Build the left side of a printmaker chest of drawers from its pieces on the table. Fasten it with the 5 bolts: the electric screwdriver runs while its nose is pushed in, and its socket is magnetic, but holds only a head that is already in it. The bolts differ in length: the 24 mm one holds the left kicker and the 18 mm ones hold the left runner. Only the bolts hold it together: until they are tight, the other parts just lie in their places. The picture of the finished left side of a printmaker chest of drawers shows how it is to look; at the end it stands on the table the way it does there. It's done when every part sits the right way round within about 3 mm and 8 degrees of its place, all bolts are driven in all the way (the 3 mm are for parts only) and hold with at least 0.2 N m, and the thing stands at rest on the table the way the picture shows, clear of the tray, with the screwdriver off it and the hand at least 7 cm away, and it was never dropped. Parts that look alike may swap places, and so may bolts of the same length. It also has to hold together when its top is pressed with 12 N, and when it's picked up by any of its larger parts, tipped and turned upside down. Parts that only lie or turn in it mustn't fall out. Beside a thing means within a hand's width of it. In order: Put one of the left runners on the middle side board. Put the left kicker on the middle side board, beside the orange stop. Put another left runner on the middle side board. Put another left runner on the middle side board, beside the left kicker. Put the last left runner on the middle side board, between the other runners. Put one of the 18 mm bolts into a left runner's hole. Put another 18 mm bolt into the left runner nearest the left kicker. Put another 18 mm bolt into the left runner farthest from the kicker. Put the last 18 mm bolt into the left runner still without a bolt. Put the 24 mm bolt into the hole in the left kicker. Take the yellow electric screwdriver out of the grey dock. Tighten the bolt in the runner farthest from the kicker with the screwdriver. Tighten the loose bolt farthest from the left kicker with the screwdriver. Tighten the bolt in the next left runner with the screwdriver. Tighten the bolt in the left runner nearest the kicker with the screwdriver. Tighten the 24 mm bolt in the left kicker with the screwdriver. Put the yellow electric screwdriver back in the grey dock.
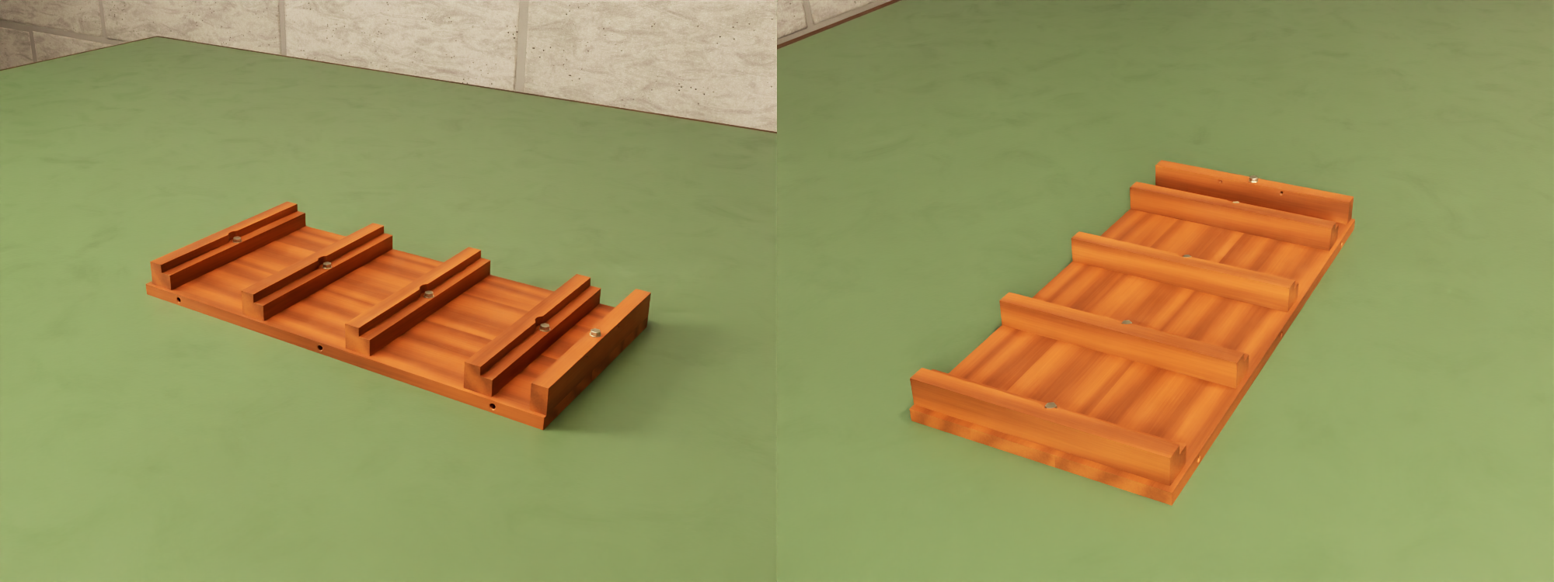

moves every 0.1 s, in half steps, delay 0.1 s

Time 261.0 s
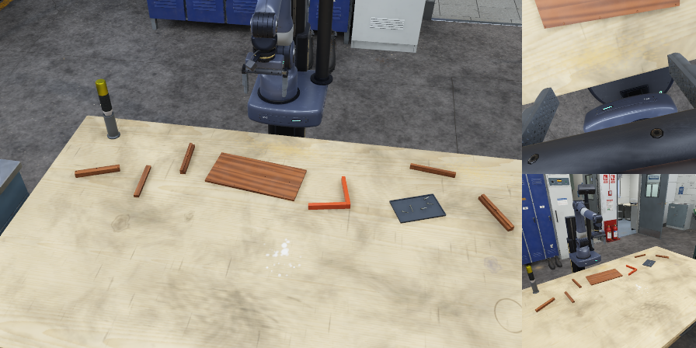C541 R496744622500600500402500519110e507664703

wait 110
R496502502500500500460
R489506501500500500460
R478516500500500500460
R460530499500498500460
R443542501500498500465
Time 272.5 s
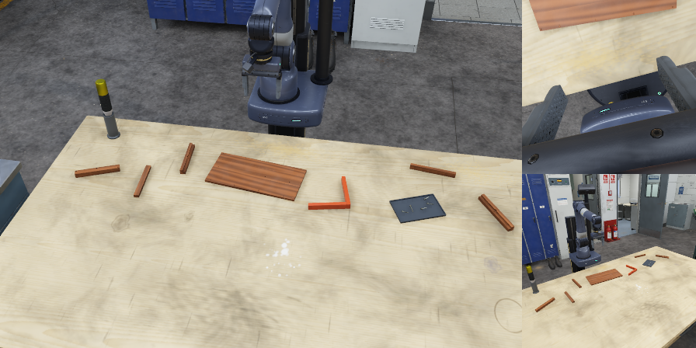C541 R493746622500600500402500518086e507664702

R430552502
R421556502
R419558501
R419558501498498501500
R421558502
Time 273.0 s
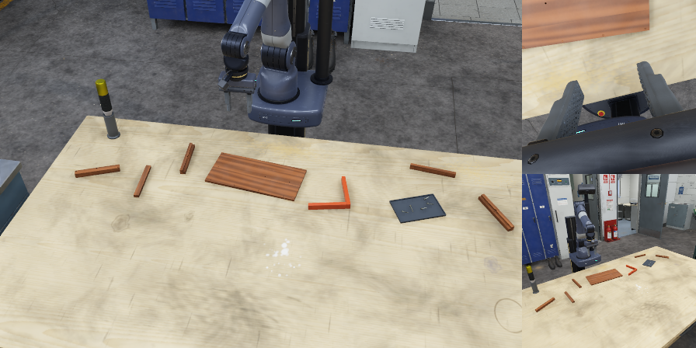C541 R473761622500600500402500517055e503665693

R419558503501498502500
R419558501501498502500
R419558501
R419558501498498501500
R420558500
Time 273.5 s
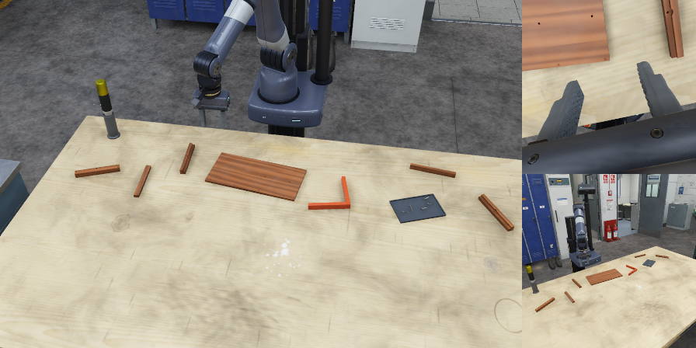C541 R453775623500600500401500516055e491669681

R428556501499498503500
R435550502
R447540501
R458530500
R473520499500498500500
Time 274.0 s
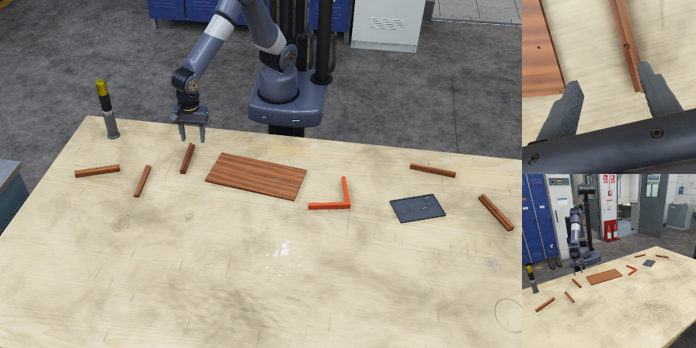C541 R433791623500600500401500515055e477676671

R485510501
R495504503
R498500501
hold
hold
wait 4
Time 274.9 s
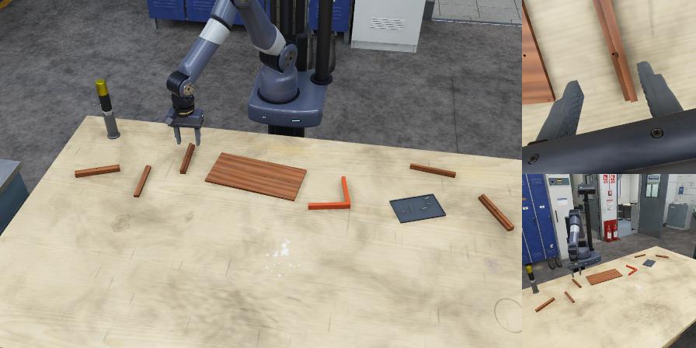C541 R430793623500600500401500514055e474679669

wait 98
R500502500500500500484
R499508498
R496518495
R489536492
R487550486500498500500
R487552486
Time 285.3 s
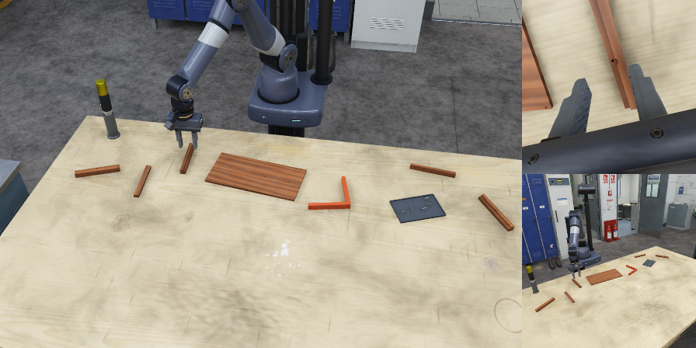C541 R429796622500600500401500514039e471681667

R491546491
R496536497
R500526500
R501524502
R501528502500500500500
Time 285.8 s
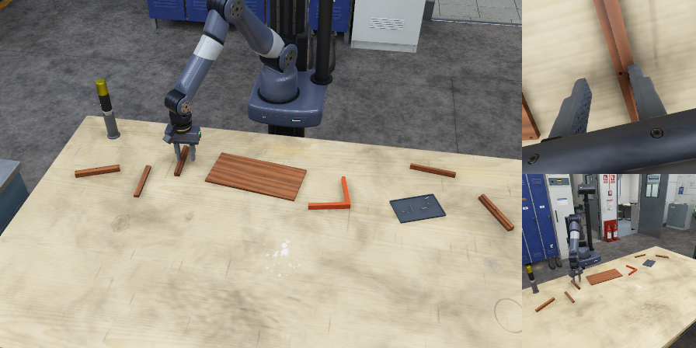C541 R427807619499600500401499513039e466687661

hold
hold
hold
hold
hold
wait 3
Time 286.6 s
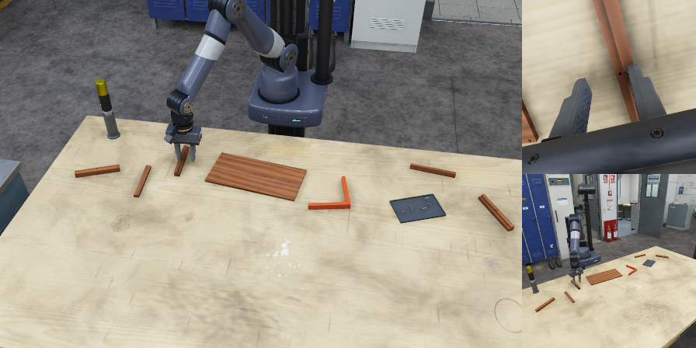C541 R427807619497600500401497513038e467687661

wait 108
R503524501
R503516501
R500502500
R496484497
R488472494499498494500
R482472491499498494500
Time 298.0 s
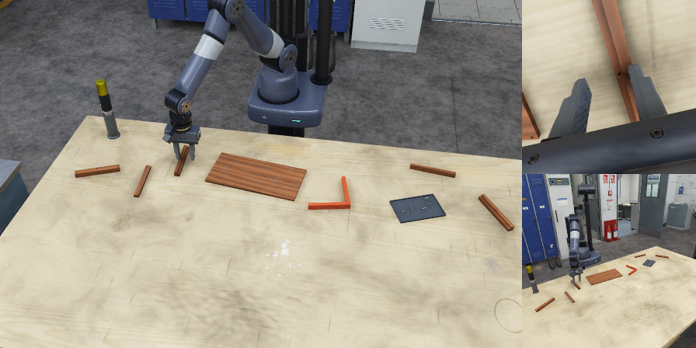C541 R426805619499600500401499513039e467687662

R481482487
R487490491498500496500
R491496495
hold
hold
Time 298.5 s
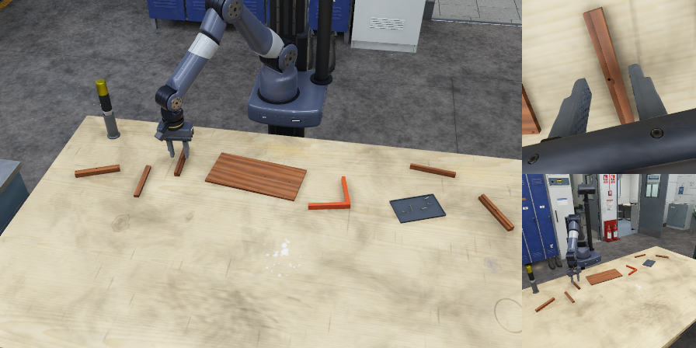C541 R422802616502600499401503512039e465687662

hold
hold
hold
hold
hold
hold
hold
hold
hold
hold
hold
hold
hold
hold
hold
hold
hold
hold
hold
hold
hold
R501498502
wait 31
R500500500
R500506500501500502500
R500516500502500504500
R501526502502500504500
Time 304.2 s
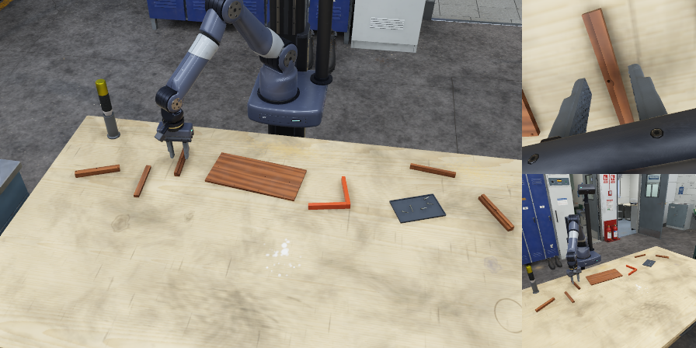C541 R422803616501600500401502512039e465688662

R501530502502500504500
R502526499
R502520499
R501516502
R501512502
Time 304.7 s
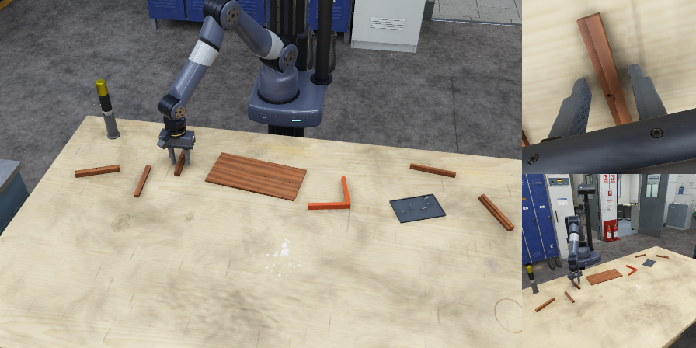C541 R422810616500600501401499512039e463691659

hold
hold
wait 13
R501498502500500500460
hold
hold
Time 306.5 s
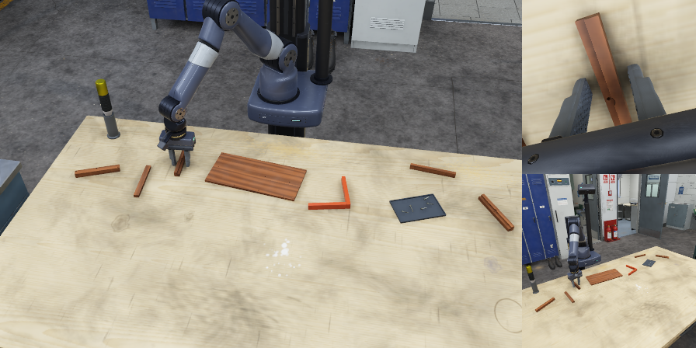C541 R422811616500600501401500512033e463691658

hold
hold
hold
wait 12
R500490500
R502480499
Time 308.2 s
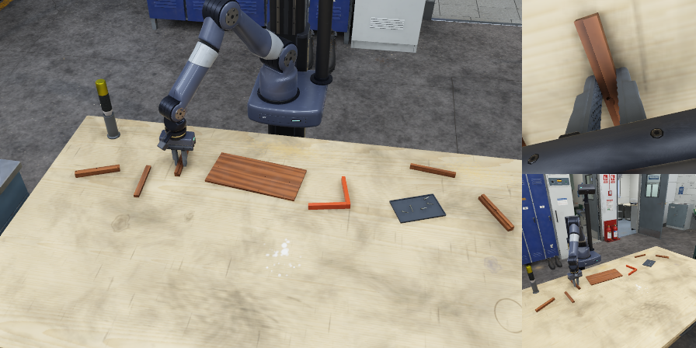C541 R422811616500600501401500512017e463691658

R516466497500504500500
R536456492500508500500
R562460486500512500500
R583472483500514500500
R588480481500516500500
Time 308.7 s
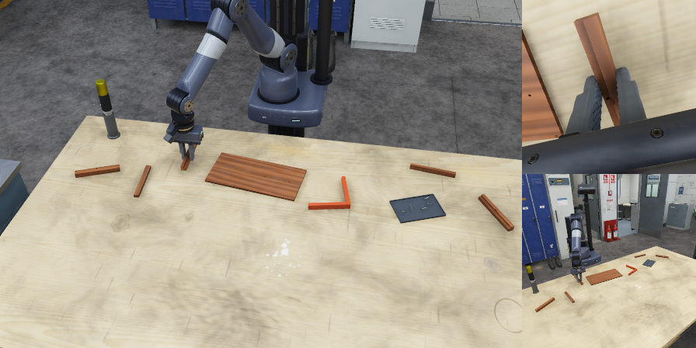C541 R432802613499600501402499519017e470686661

R582482481499516498500
R570486485499512498500
R554488488499510498500
R536492492
R520494495500504500500
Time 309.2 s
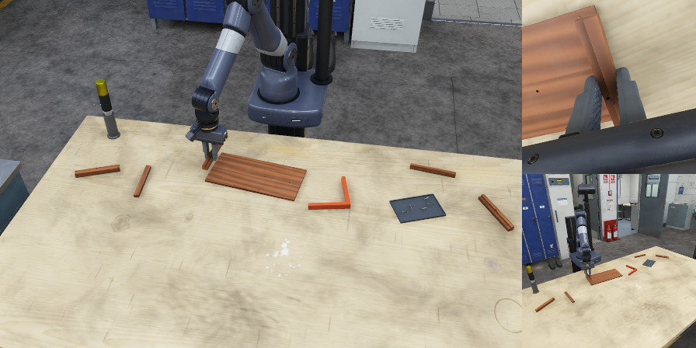C541 R451798609500600500405500531017e481680661

R511498499
hold
hold
R500498500
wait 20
R499504503
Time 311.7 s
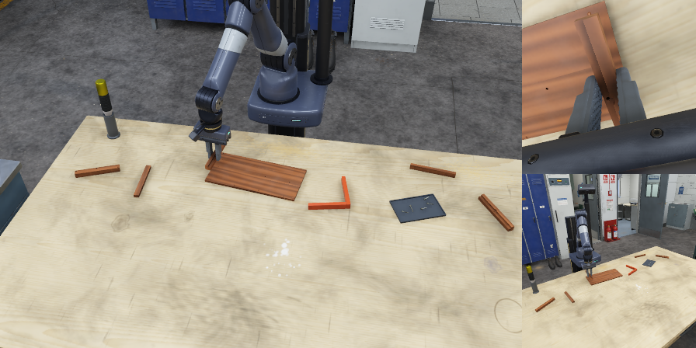C541 R453798608500600500405499532017e483680661

R498512501
R498520501
R498524501
R499520503
R499512503498500501500
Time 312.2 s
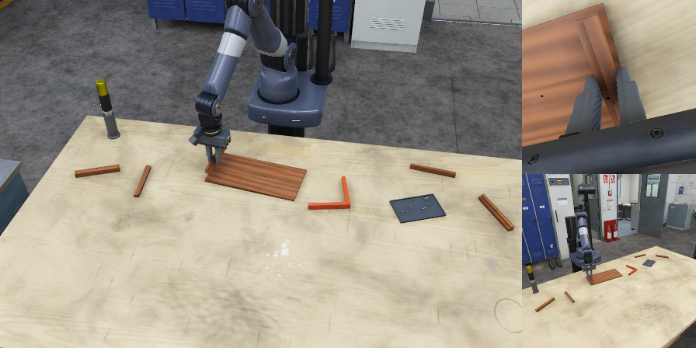C541 R452802608500600501405499532017e481682659

hold
hold
hold
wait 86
R500504500
R500512500499500498500
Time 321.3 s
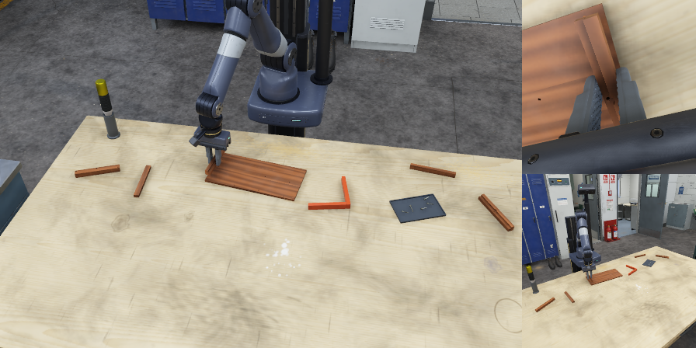C541 R452803608499600500405499532017e481682658

R500518500
R501520502
R501516502
R501510502
R501508502
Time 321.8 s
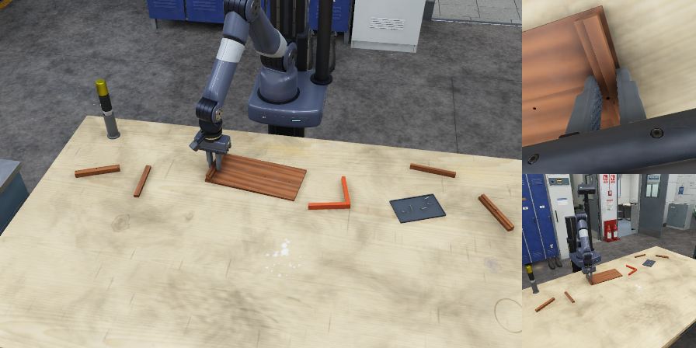C541 R452808608500600499405500532017e479684656

R501506502
R501504502
hold
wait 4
R501502502500500500514
R501502502500500500510
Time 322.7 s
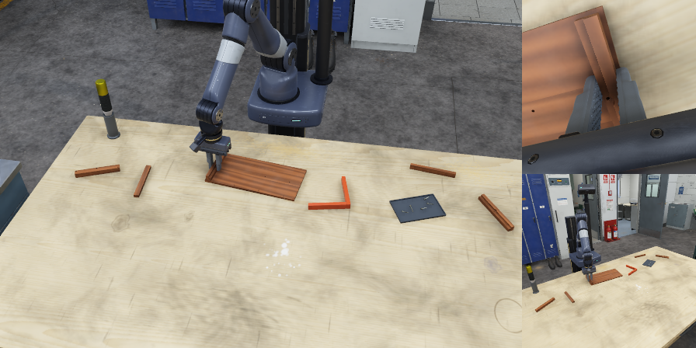C541 R452809608500600500405500532017e479685655

hold
hold
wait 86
R500494500
R500486500
R498472501
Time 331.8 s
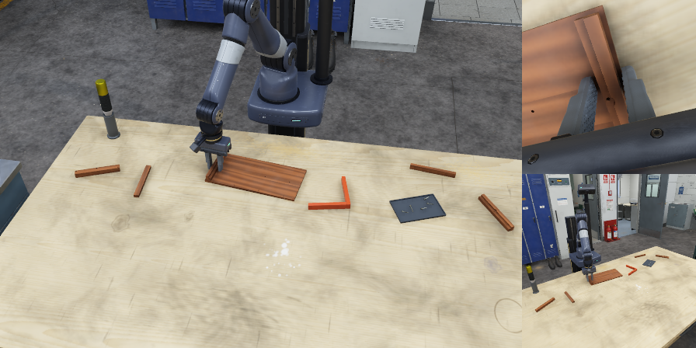C541 R452809608500600500405500532027e479685655

R496458500
R472454491500498500500
R441458483500494500500
R417470479500490500500
R406482478500488500528
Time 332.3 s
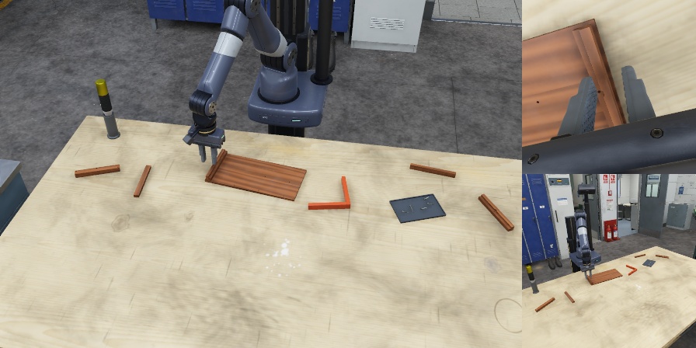C541 R446799606500600500404500530027e479683659

R402488475500488500500
R402490475500488500500
R404490475501488502500
R404490475501488502500
R411490476498488501500
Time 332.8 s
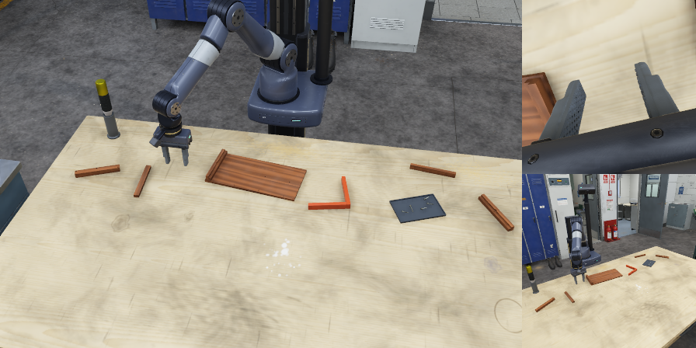C541 R420795599500600500402500519055e465692655

R418492477498490501500
R431492480501492502500
R447494485501494502500
R464494490498496501500
R480496494498498501500
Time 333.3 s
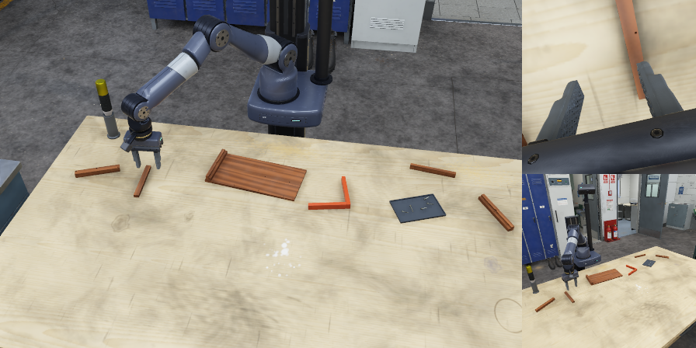C541 R399793593500600501400500510055e454706650

R491496500
hold
R501498502
hold
hold
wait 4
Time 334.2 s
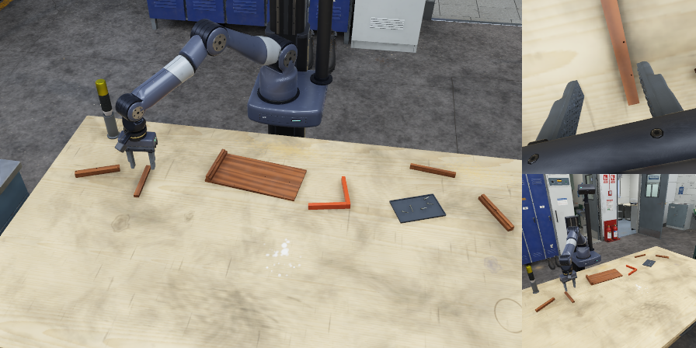C541 R396793593500600500400500509055e453708650

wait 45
R501498502500498500485
R503500501497498499500
R506502499496498497500
R510506498490494494500
R514514496485492492500
R514518493477490489500
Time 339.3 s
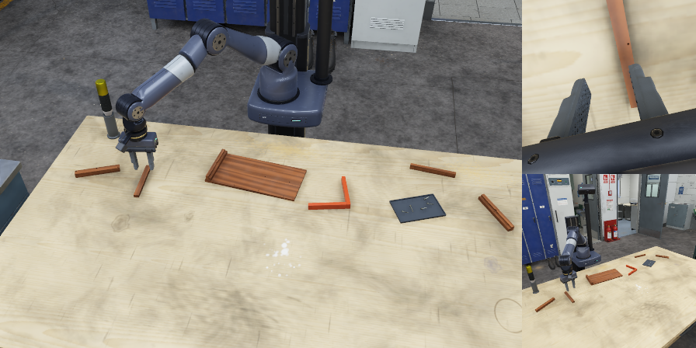C541 R397794592502600497400503506040e453708651

R517518490470488488500
R516516492468490489500
R514512493467494491500
R508510494464496495500
R503508496464500499500
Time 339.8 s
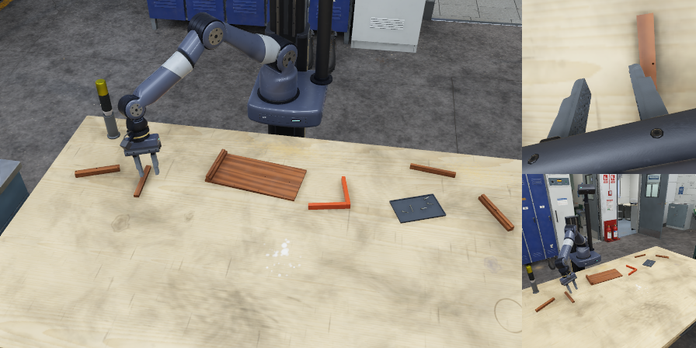C541 R401799590513596475401512496040e450705656

R495506504465504501500
R489504510467508505500
R480504518469514508500
R475506527472518511500
R472510535479520512500
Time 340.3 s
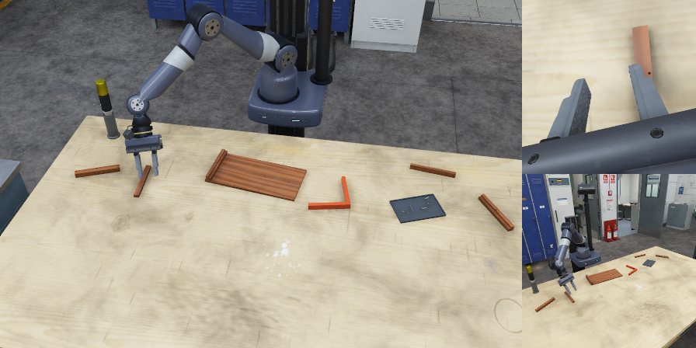C541 R400801590510583445401509495040e448701663

R473514537487520510500
R481520531493516508500
R491526518496508506500
R497524508
R499518503
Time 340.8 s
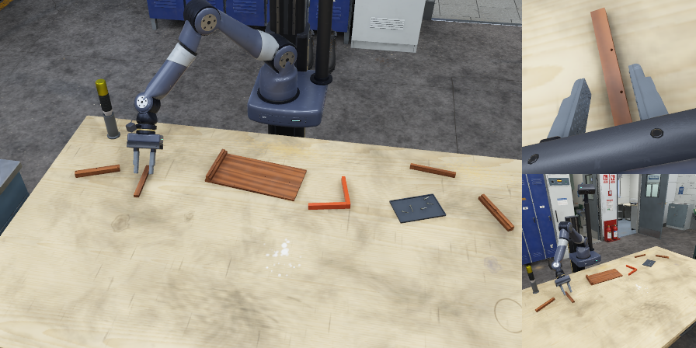C541 R393806599493574433401500511040e446700668

R501510502
hold
hold
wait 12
R500500500500500500460
hold
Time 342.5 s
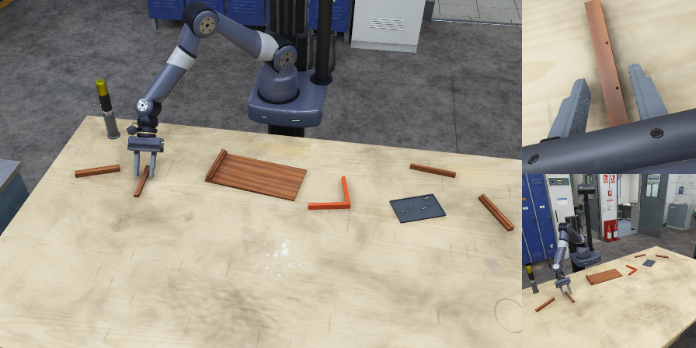C541 R393809599492574433401500511040e445702667

hold
hold
hold
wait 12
R503496501
R503488501
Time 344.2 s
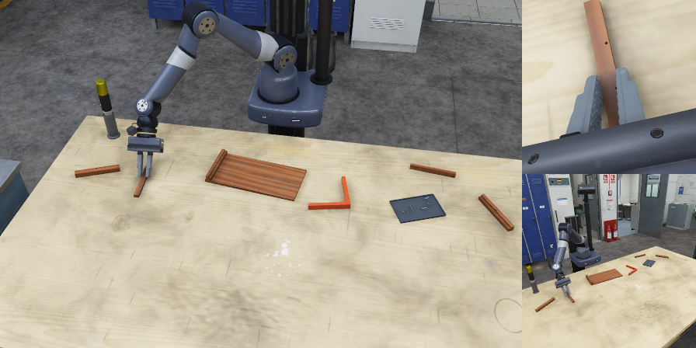C541 R393809599492574434401500511016e445702667

R503476501
R509462505508502498500
R518452509516504497500
R527452516522506496500
R533460522529508495500
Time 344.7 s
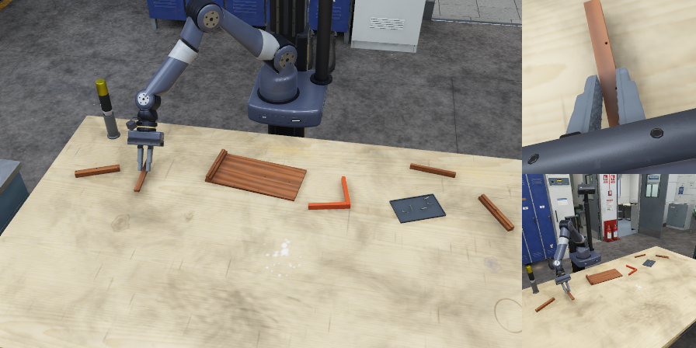C541 R395802600492578438401500513016e449696668

R535464528533510495500
R538466529537510494500
R546464531540510492500
R551460533546512489500
R555462536549512486500
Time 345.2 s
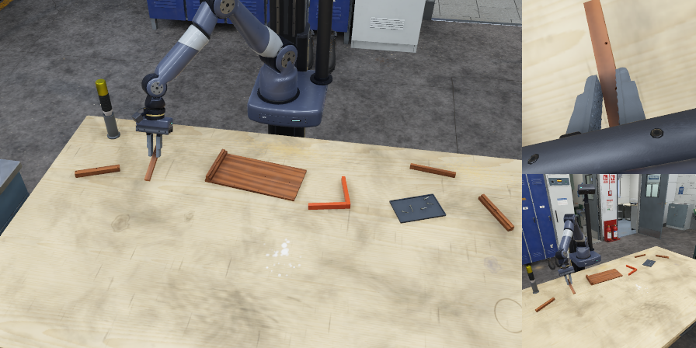C541 R405792607493594466402500522016e462685669

R557464537550512483500
R557470537551512482500
R556478538551514482500
R554486539551514482500
R554494539551514482500
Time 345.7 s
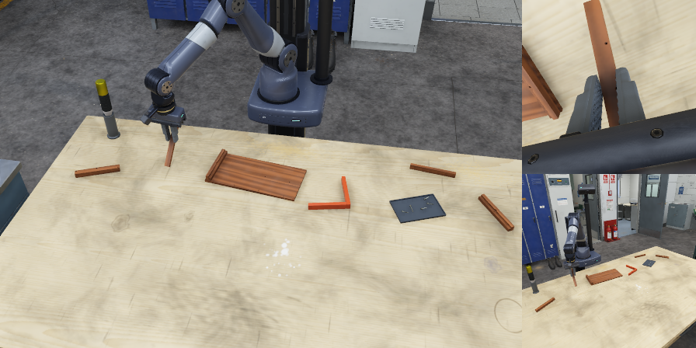C541 R418783616503600507405501532016e468685664

R558500539551514481500
R557504537547514478500
R555506536544514477500
R551510533540512477500
R541512527533510480500
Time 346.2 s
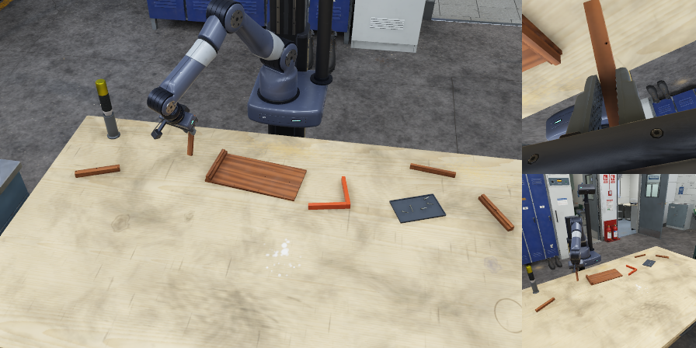C541 R434783627525582551411499546016e466693654

R530514521524508484500
R517518512514504491500
R507518506507502497500
R504516503
R501514502
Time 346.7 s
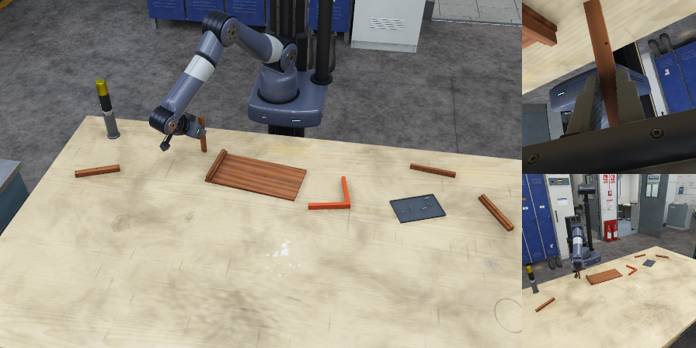C541 R441787631538567564414499551016e462701648

hold
hold
hold
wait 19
R501502502498500501532
hold
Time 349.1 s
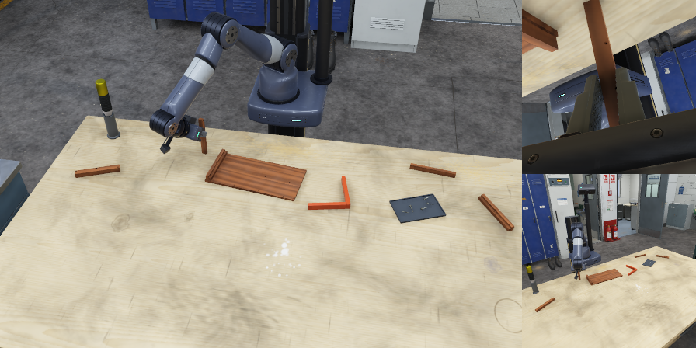C541 R441789631538567564414499551016e462702648

hold
hold
hold
hold
hold
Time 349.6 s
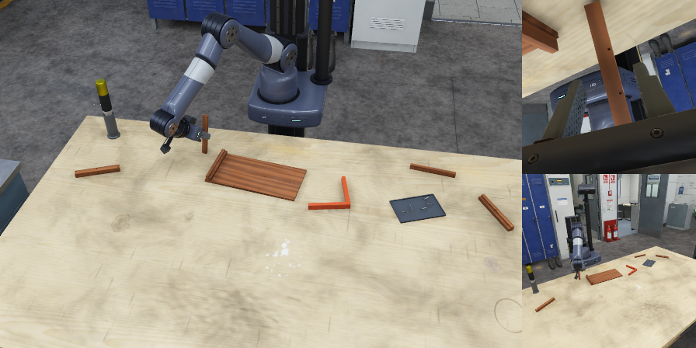C541 R441789631538567564414499551048e462701648

hold
hold
hold
hold
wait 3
R501498502496498502500
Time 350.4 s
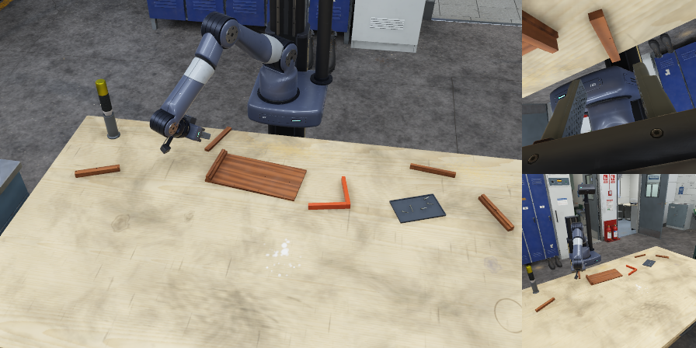C541 R441789631538567564414499551048e462701648

R501498502493494503500
R501498502487488506500
R500498500483484510500
R503498501476480511500
R501498502472478511500
